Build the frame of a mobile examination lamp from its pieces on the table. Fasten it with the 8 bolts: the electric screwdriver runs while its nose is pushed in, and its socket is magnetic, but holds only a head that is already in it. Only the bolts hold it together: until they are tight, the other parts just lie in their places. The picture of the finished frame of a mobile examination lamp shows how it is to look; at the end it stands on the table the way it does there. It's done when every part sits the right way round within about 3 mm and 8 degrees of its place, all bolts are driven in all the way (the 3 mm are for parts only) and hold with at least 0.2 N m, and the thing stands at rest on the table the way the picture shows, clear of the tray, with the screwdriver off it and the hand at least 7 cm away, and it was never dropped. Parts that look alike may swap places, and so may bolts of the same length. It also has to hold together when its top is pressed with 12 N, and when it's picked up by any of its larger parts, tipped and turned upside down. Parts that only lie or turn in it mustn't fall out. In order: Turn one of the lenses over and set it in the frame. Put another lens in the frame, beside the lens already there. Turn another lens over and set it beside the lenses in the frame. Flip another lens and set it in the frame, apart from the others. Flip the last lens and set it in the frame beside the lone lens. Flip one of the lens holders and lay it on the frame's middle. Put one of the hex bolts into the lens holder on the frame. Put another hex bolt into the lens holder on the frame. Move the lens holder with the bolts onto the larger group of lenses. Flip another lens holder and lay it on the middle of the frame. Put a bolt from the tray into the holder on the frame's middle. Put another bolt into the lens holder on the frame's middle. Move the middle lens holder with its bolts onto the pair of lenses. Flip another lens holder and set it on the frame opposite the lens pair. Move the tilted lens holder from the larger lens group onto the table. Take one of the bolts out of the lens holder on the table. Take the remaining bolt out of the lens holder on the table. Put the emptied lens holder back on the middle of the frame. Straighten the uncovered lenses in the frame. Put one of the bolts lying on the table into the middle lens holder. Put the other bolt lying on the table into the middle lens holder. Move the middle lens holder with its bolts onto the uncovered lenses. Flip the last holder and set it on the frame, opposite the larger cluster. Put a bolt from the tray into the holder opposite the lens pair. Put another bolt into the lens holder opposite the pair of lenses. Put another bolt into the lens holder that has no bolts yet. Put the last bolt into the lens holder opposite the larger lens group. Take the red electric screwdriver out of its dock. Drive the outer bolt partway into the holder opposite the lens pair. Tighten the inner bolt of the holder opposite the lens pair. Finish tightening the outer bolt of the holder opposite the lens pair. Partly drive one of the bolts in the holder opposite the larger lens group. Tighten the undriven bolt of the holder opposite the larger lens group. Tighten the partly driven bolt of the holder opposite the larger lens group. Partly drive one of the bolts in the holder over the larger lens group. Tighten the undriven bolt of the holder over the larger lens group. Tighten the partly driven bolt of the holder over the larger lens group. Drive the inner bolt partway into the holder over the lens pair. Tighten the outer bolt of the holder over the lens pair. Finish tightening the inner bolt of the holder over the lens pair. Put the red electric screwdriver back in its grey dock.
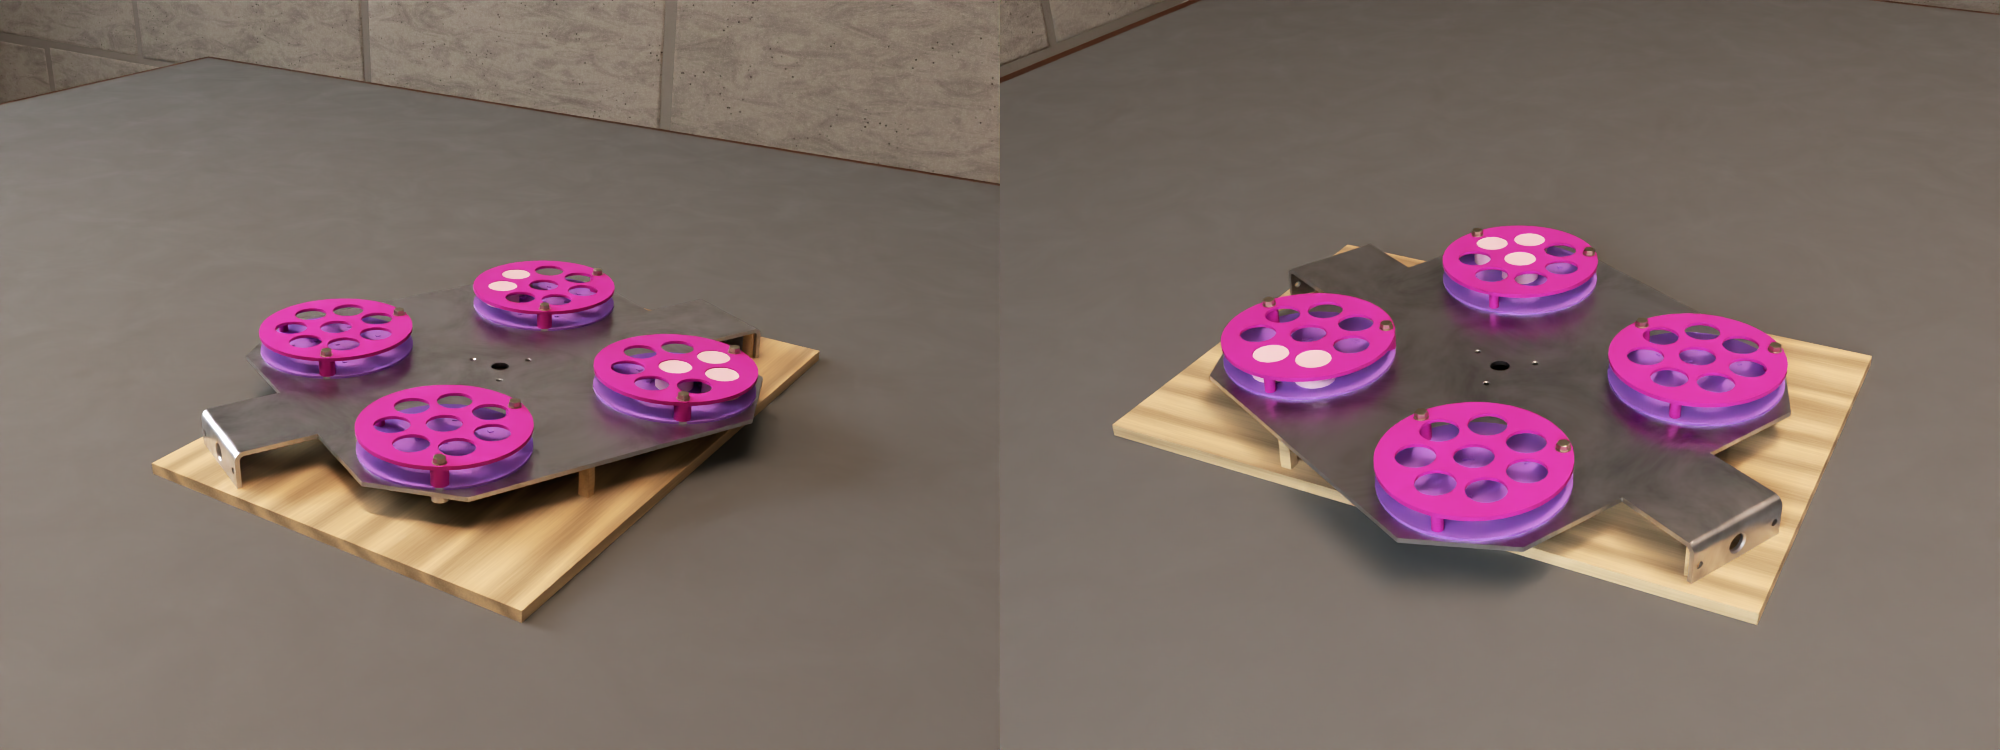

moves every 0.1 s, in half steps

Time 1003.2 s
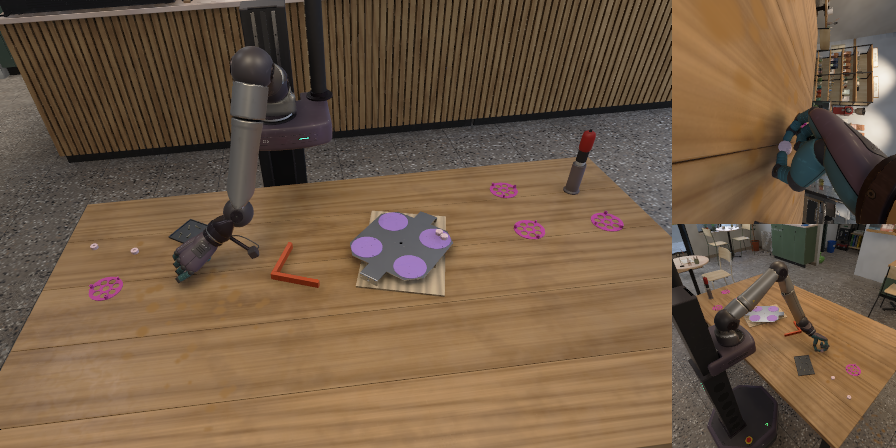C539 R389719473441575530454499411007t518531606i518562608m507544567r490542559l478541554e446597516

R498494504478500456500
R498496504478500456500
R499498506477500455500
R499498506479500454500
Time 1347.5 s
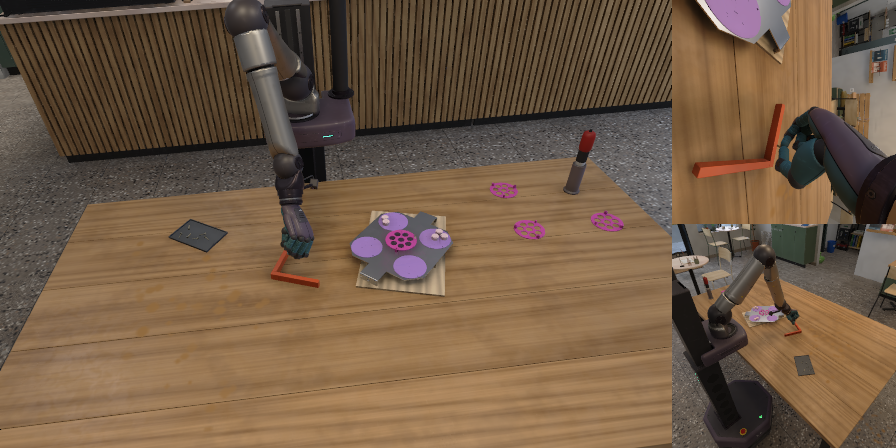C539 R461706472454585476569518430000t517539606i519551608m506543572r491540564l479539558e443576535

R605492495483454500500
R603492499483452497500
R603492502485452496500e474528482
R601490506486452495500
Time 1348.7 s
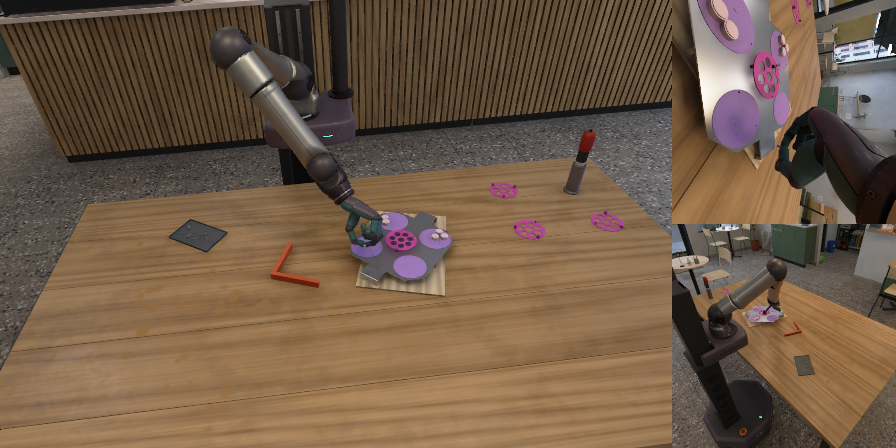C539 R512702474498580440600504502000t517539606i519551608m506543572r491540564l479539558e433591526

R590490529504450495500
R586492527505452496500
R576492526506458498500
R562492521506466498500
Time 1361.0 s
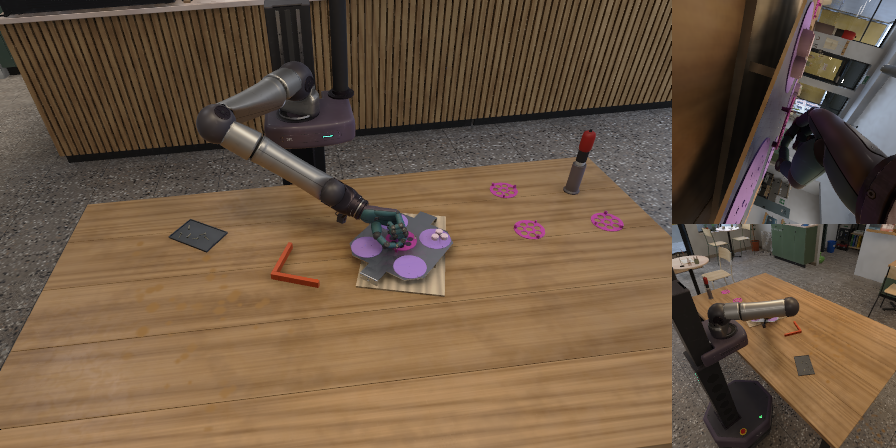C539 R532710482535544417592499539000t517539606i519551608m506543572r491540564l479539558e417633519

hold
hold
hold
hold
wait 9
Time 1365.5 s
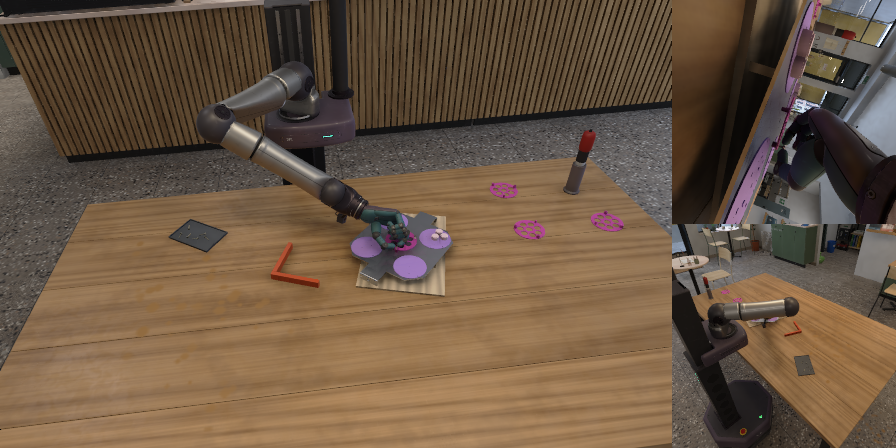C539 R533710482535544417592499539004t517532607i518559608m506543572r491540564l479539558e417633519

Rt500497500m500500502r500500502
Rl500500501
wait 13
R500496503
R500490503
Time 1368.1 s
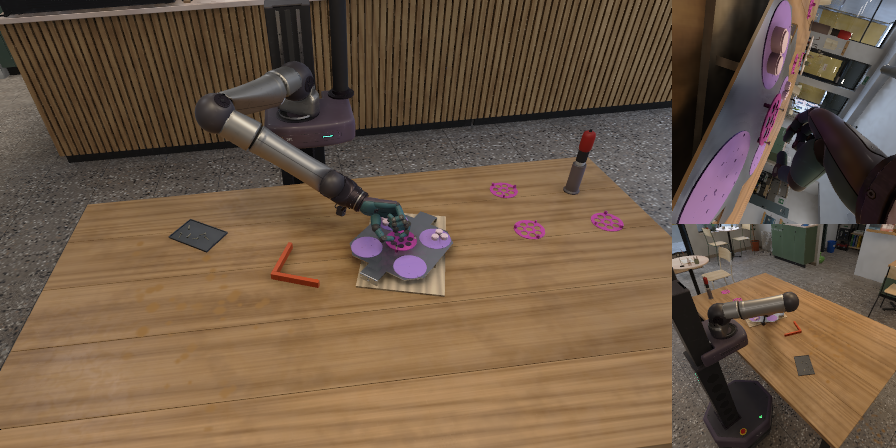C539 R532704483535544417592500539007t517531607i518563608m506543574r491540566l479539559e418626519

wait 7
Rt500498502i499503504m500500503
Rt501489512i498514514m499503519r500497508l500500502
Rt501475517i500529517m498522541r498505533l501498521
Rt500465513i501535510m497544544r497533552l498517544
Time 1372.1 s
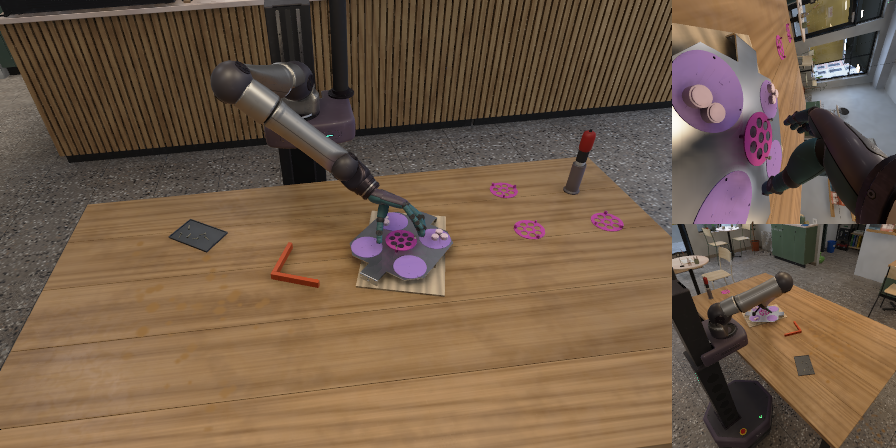C539 R534704488514579441599487505096t515491624i521603625m504603625r488603622l472601604e433605518

R505494511540524501500i500499500r500499500
R504494512542524499500
R505494511542526499500
R504494509542526499500
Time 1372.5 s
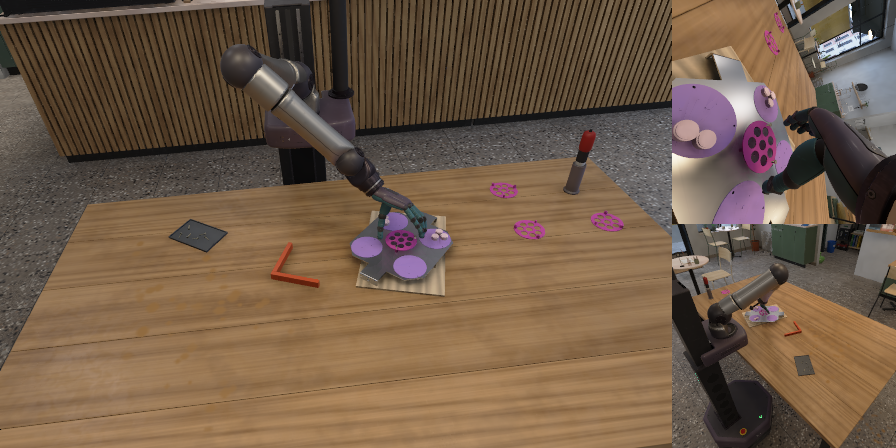C539 R534704490508590456599487491095t515492624i521602625m504602625r488603622l472601604e440597520

R505494511542526499500
R504494509540526501500
R504496509539526499500
R504496509539524499500
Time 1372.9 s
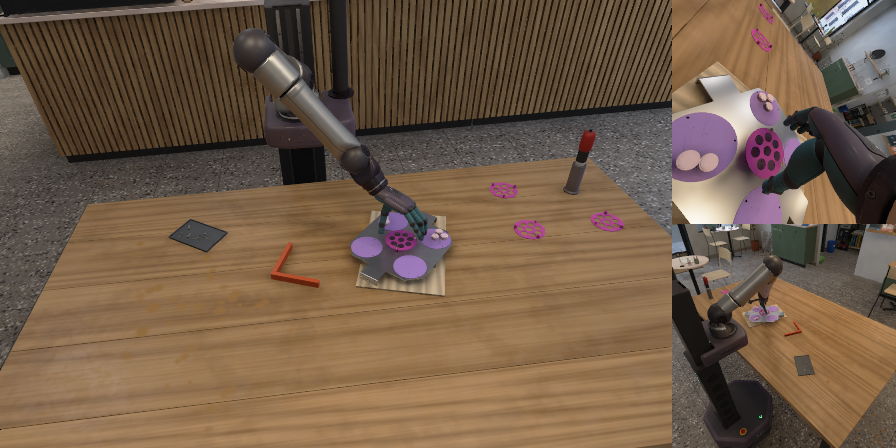C539 R535704492503598479596491473095t515492624i521602625m504602625r488602622l472601604e449589523

R503496508536524499500
R502494506533520498500
R501494504526516498500
R501496504520512500500
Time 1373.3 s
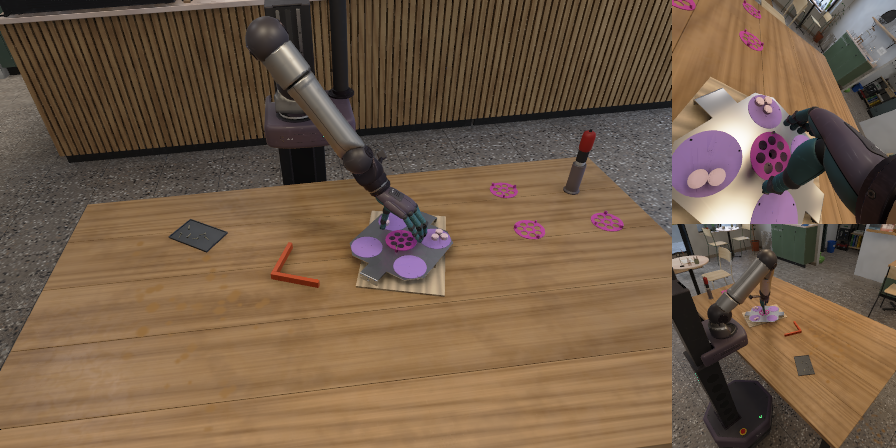C539 R536703493502600496592496462095t515492624i521602625m504602625r488602622l472601604e456584525

hold
hold
R497498502
hold
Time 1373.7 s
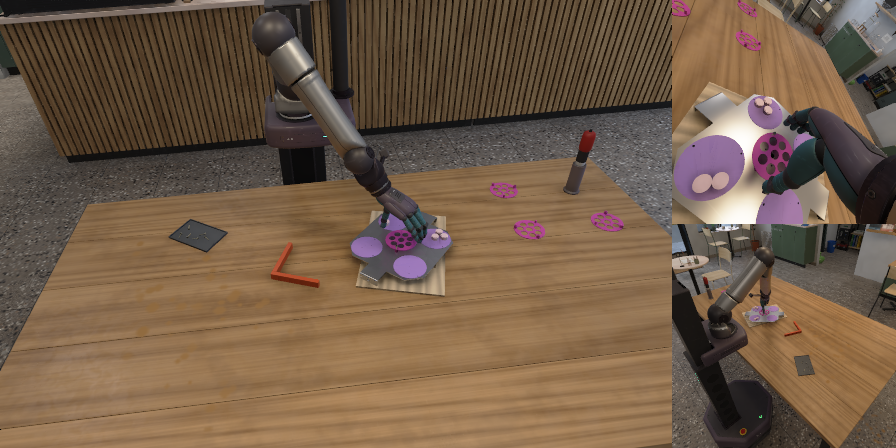C539 R536703494502600502591499458095t515492624i521602625m504602625r488602622l472601604e459583526

hold
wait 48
R498502501
R498506501
R498514501
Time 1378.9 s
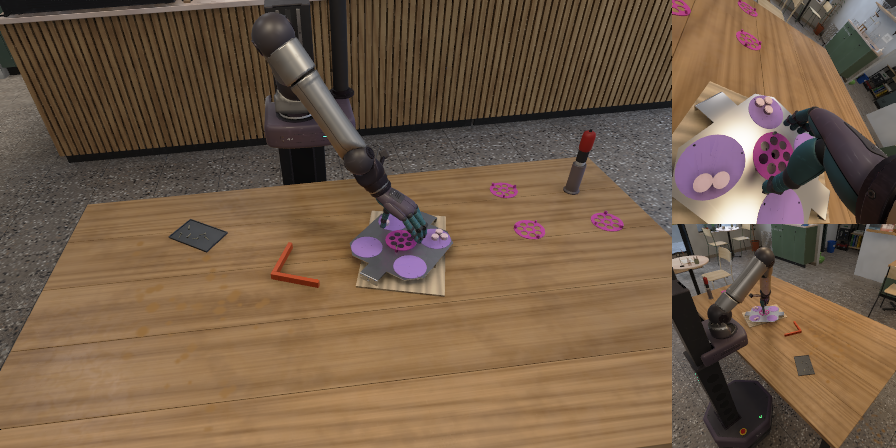C539 R536704494502600502591499458095t515492624i521602625m504602625r488602622l472601604e459583526

R497522502
R497528502
R498530501
R498526501
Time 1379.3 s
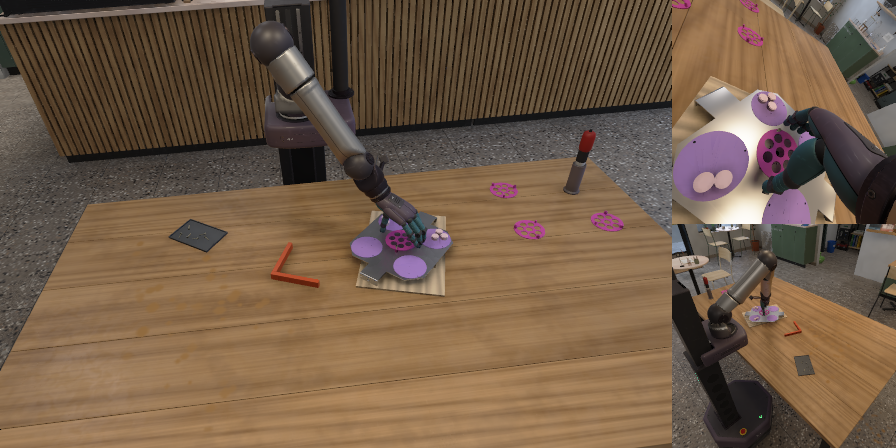C539 R536708494502600502591499458095t515492624i521602625m504602625r488602622l472601604e458587523

R500520500
R498512501
R498506501
hold
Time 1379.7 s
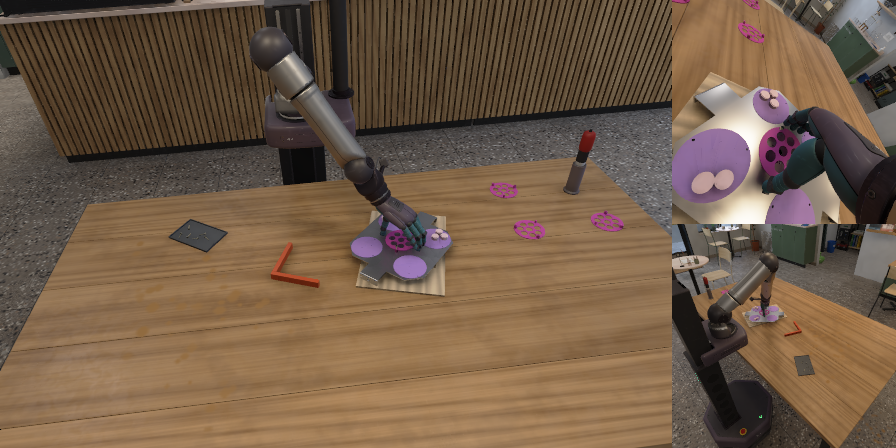C539 R536711494502600502591499458095t515492624i521602625m504602625r488602622l472601604e457590522

hold
R498500501
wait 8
Rt500508500i500493500m500492500r500493500l500497502
Rm500488500r500489500l500493503
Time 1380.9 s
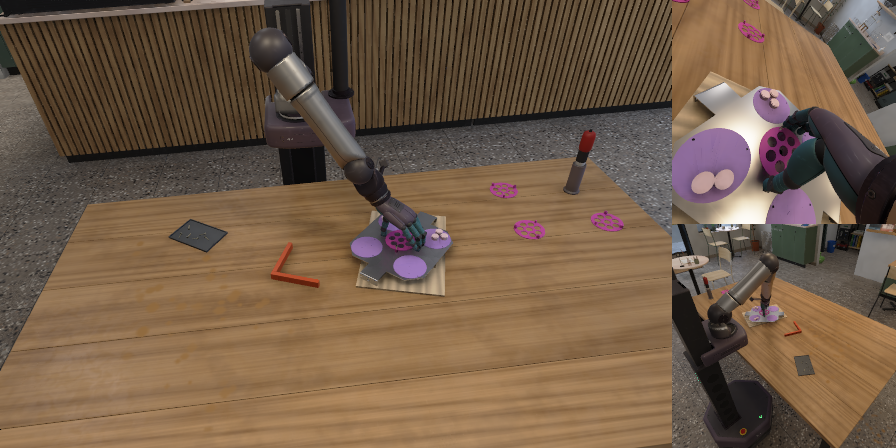C539 R536711494502600502591499458085t515497624i521597625m504597625r488598622l472599605e457590521

Rt500507500i500494500m500495500r500490500l501492504
Ri500499500r500494500l500494502
Rt500508501i500497501m500499500l500498501
Rt499510501i500496501m500497500r500499500
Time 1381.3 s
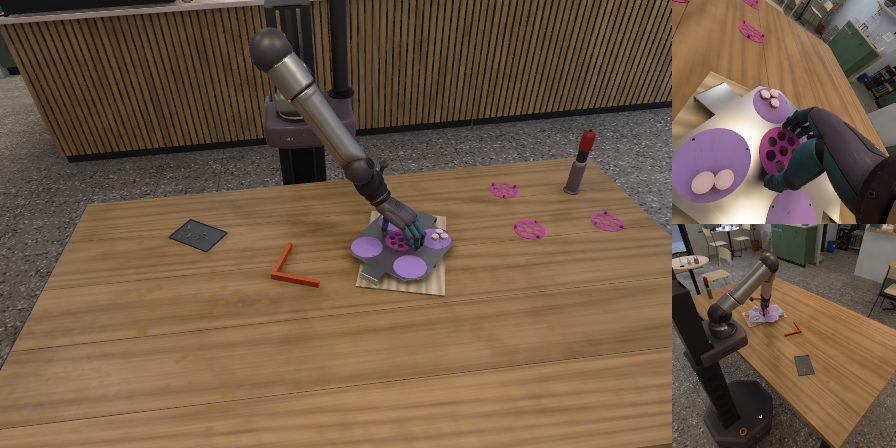C539 R536711494502600502591499458081t516499624i521595625m504596625r488591622l472591608e457590521

Rm500496500
Ri500495500
Rt500509501l500499500
hold
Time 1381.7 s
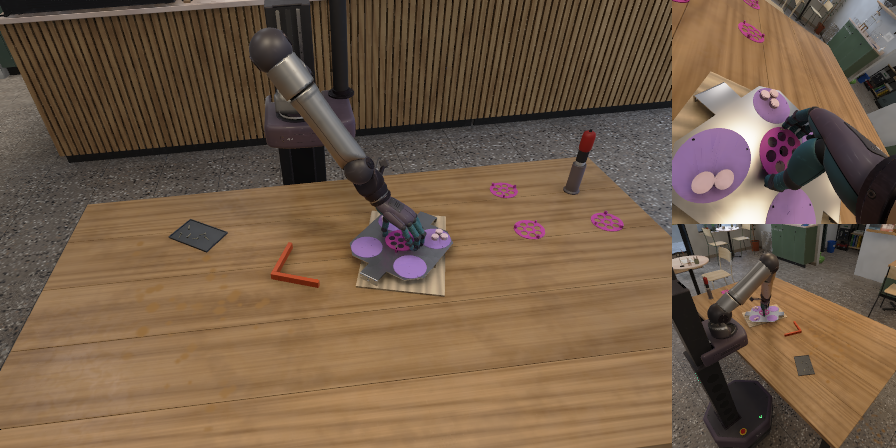C539 R536711494502600502591499458080t515499624i521594625m504596625r488591622l473590609e457590521

hold
Ri499496501
hold
hold
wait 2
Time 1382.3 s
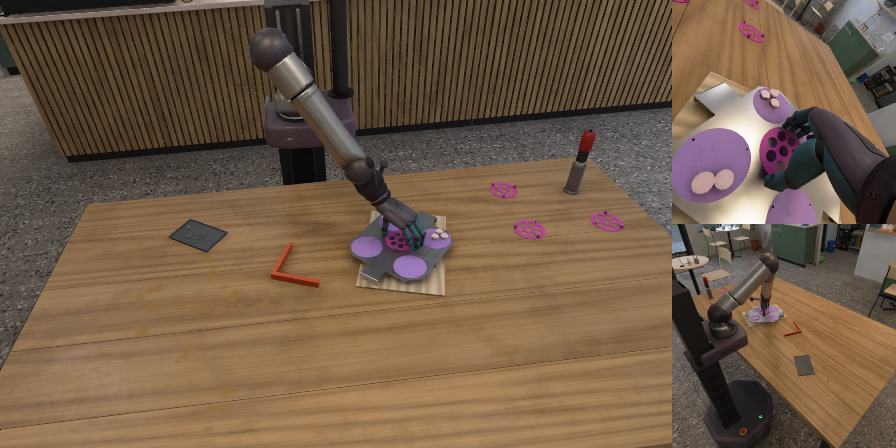C539 R536711494502600502591499458080t515500624i521594626m504596625r488591622l472590609e457590521

hold
hold
hold
hold
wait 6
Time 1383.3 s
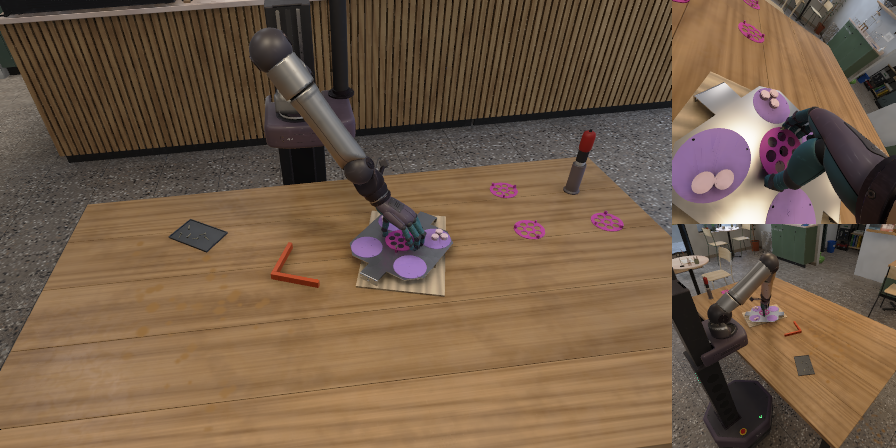C539 R536711494502600502591499458080t515500624i521594626m504596625r488591622l472590609e457590521

hold
hold
hold
hold
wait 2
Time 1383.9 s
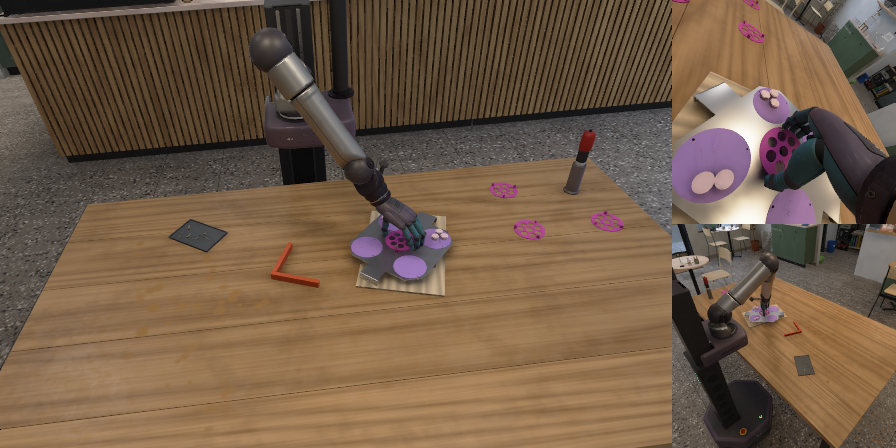C539 R536711494502600502591499458080t515500624i521594626m504596625r488591622l472590609e457590521

hold
hold
hold
hold
hold
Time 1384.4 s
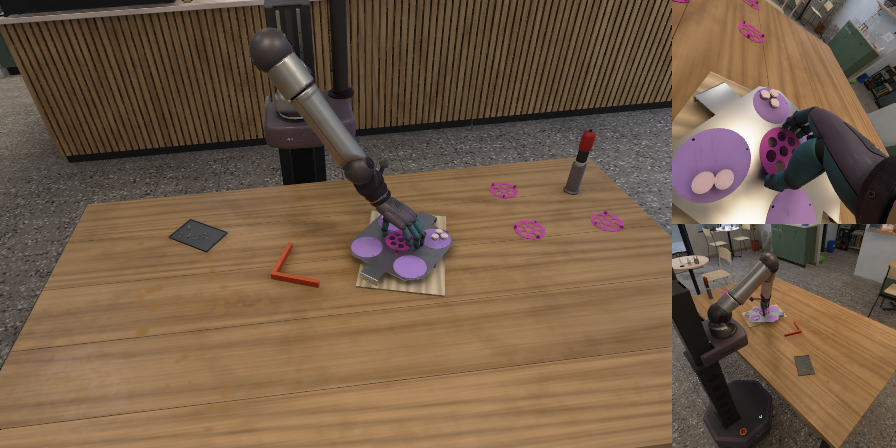C539 R536711494502600502591499458080t515500624i521594626m504596625r488591622l472590609e457590521

hold
hold
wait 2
Ri500496500
hold
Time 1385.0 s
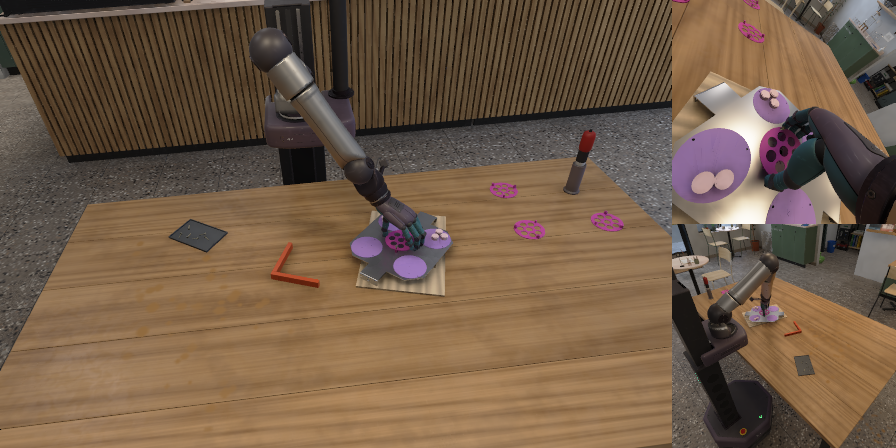C539 R536711494502600502591499458080t515500624i521594625m504596625r488591622l472590609e457590521

hold
hold
hold
hold
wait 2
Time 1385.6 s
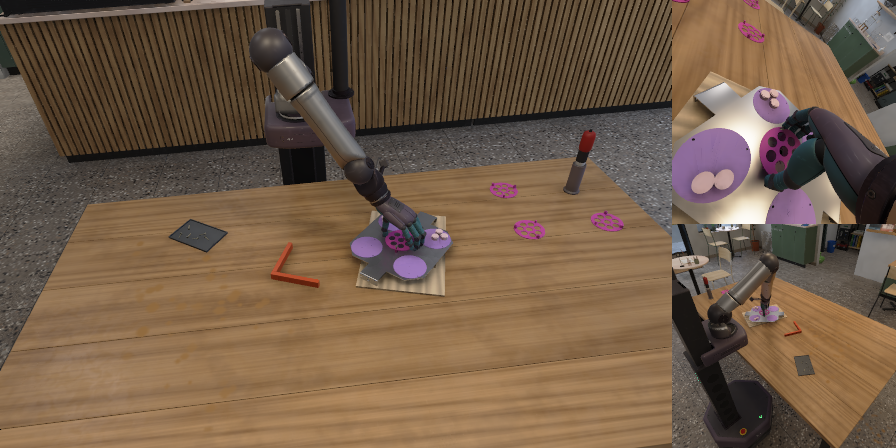C539 R536711494502600502591499458080t515500624i521594625m504596625r488591622l472590609e457590521

hold
hold
hold
hold
hold
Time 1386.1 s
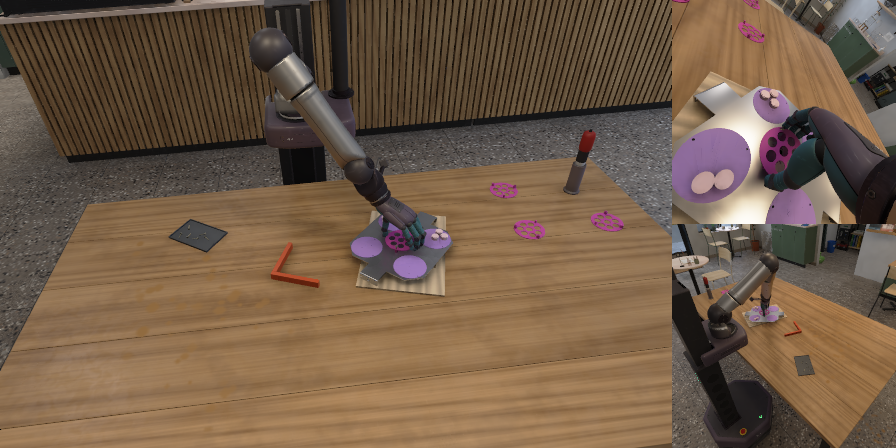C539 R536711494502600502591499458080t515500624i521594625m504596625r488591622l472590609e457590521

hold
hold
hold
Rt501509501
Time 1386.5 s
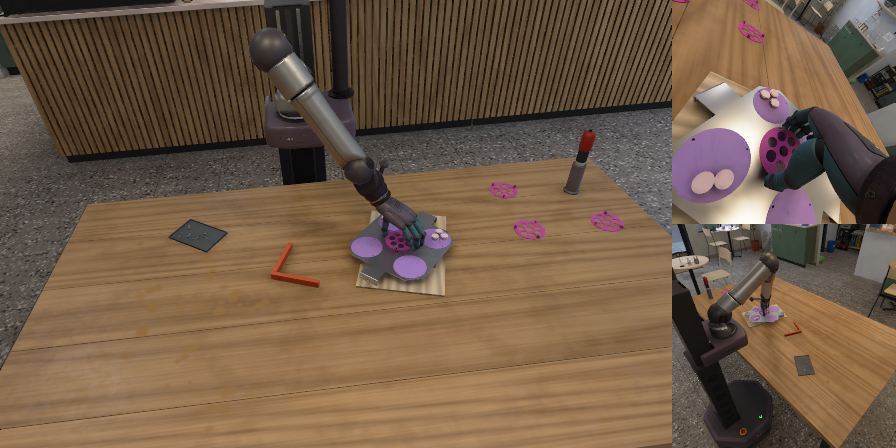C539 R536711494502600502591499458080t515500624i521594625m504596625r488591622l472590609e457590521

hold
hold
Rt500509501
R498494501
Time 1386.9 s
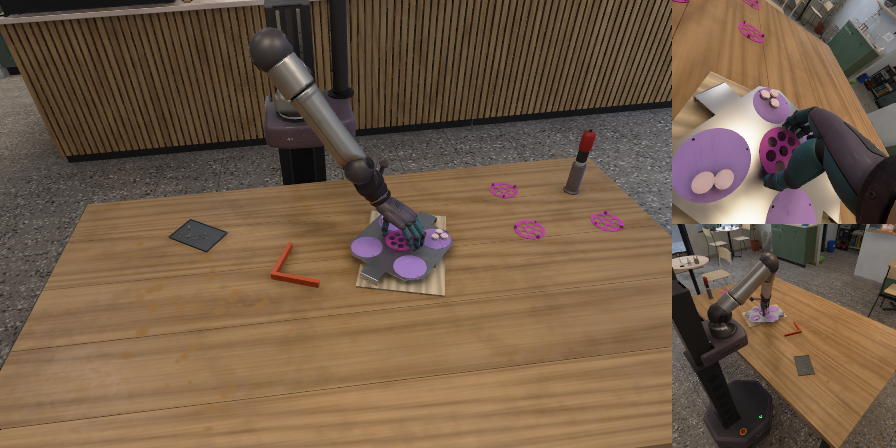C539 R536711494502600502591499458080t516500624i521594625m504596625r488591622l472590609e457590521

R498490501
R500482503
R501474502502498499500
R504464502500494500500t499509501
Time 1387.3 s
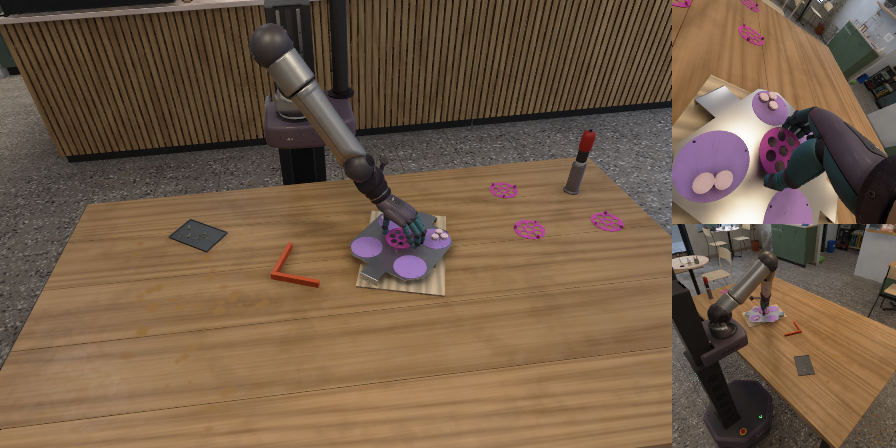C539 R536708494502600503591499458080t516500624i521594625m504596625r488591622l472590609e458588523

R510456503500486500500
R518452504500478500500t499509500e531462529
R525454504500472500500
R531460505500464500500
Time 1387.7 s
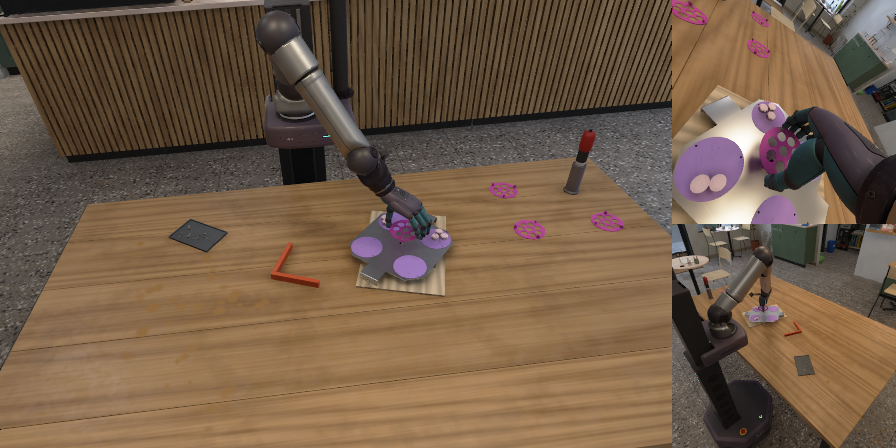C539 R539701494502600503595499469080t515500624i521594625m504596625r488591622l472590609e462582527

R534468505500460500500
R537476507500458500500
R540482508500456500500
R540490508500456497500e535520490
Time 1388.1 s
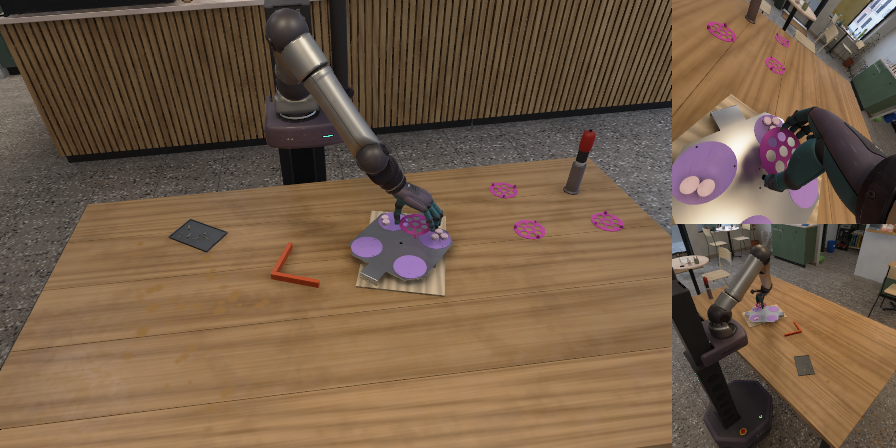C539 R545698495501600503600499492080t515500624i521594625m504596625r488591622l472590609e467582528

R540496508500454497500
R540504508500456497500
R541510509500456500500i499496501
R541518509500458500500
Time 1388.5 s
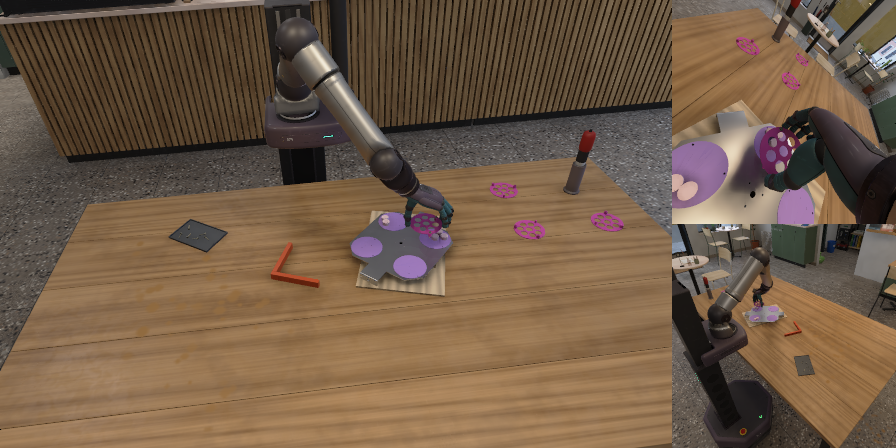C539 R551698496501600504599498513080t515500624i521594625m504596625r488591622l472590609e472586525

R537524510500460500500
R530526508499464498500
R525524507499470498500
R517520507499480498500
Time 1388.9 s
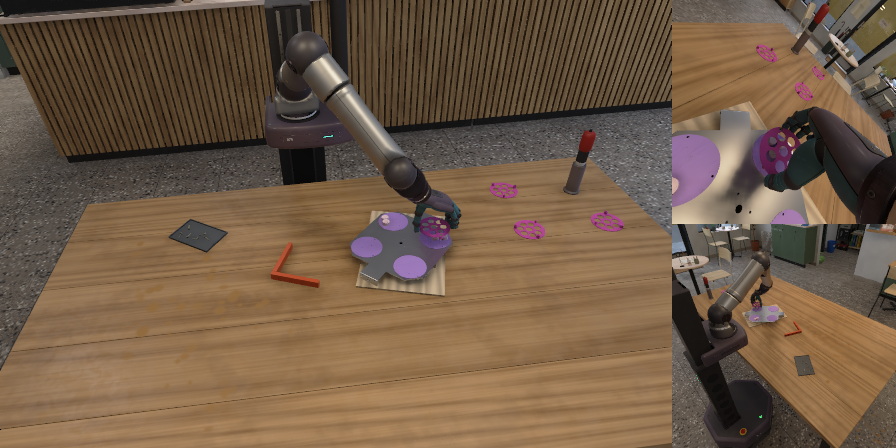C539 R557703497500600503594498535080t515500624i521594626m504596625r488591622l472590609e478593522

R512514506500486500500
Ri500496500m501496501
hold
hold
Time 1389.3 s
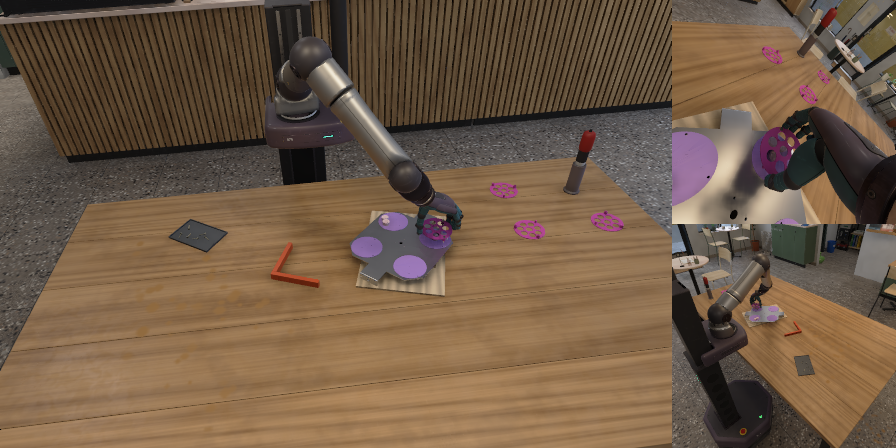C539 R559704498500600504592499539080t515500624i521594625m504596626r488591622l472590609e480595521

hold
hold
hold
hold
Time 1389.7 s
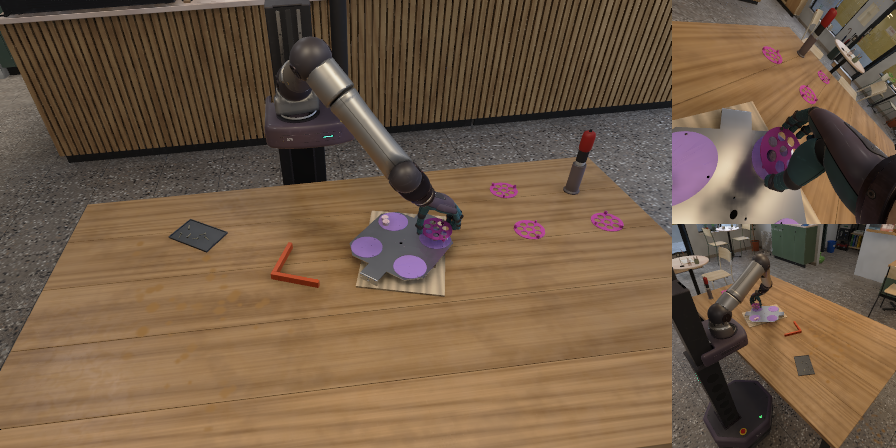C539 R559704498500600504592499539080t515500624i521594625m505596626r488591622l472590609e480595521

hold
hold
hold
Rt500509501
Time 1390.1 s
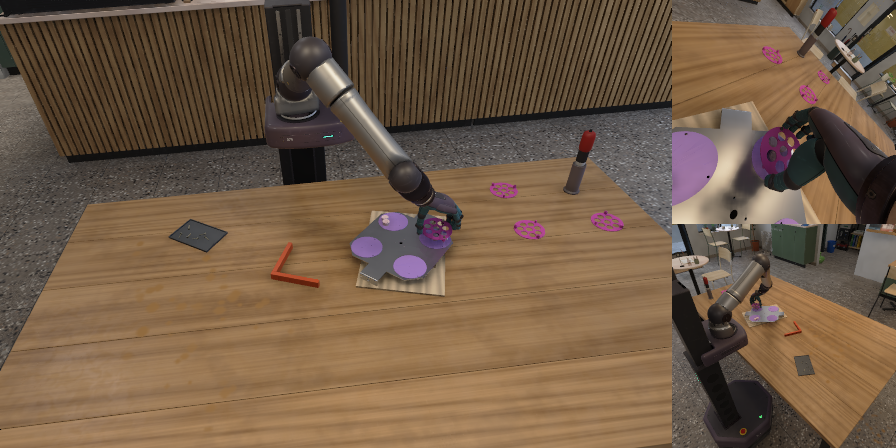C539 R559704498500600504592499539080t515500624i521594625m505596626r488591622l472590609e480595521

hold
hold
Rm500496500
hold
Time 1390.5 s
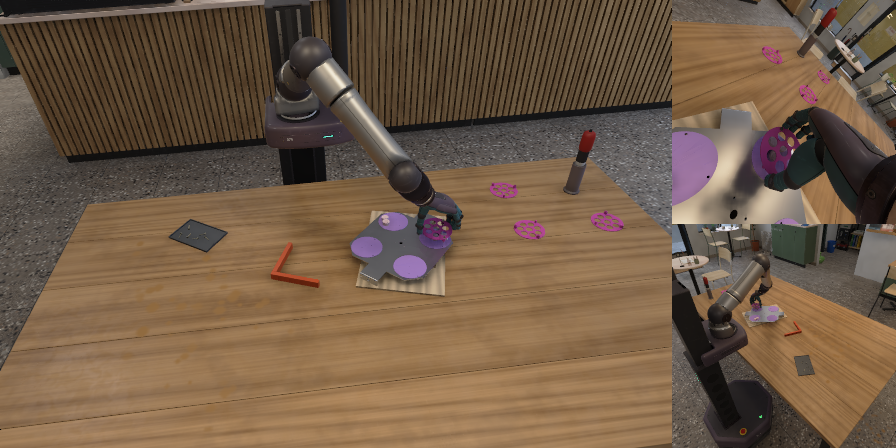C539 R559704498500600504592499539080t515500624i521594625m504596626r488591622l472590609e480595521

hold
hold
hold
hold
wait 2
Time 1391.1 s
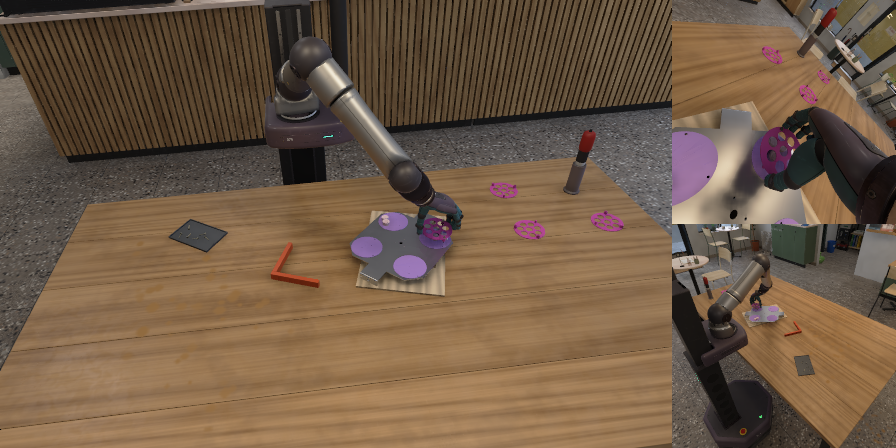C539 R559704498500600504592499539080t515500624i521594625m504596626r488591622l472590609e480595521

hold
hold
Rt501509501
hold
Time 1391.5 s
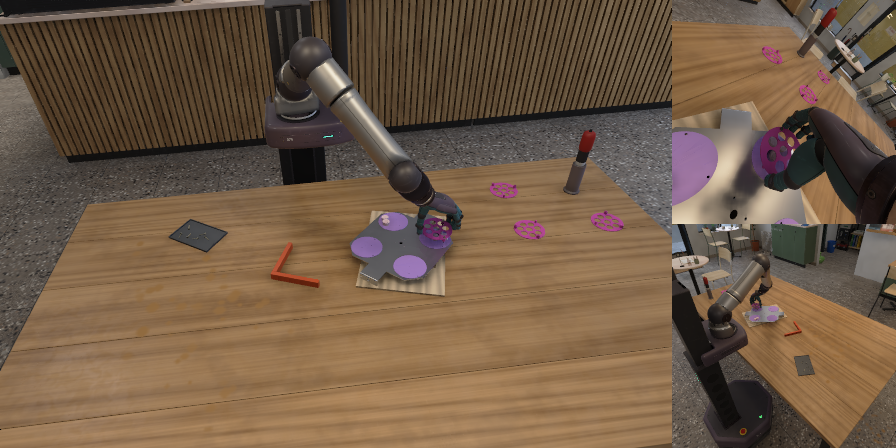C539 R559704498500600504592499539080t515500624i521594625m504596626r488591622l472590609e480595521

hold
hold
Rt500509501
hold
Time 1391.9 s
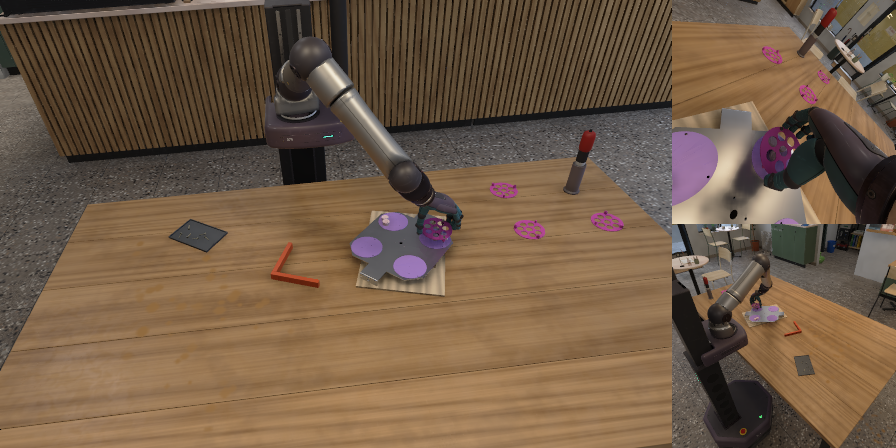C539 R559704498500600504592499539080t516500624i521594625m504596626r488591622l472590609e480595521

hold
hold
hold
Rt499509501
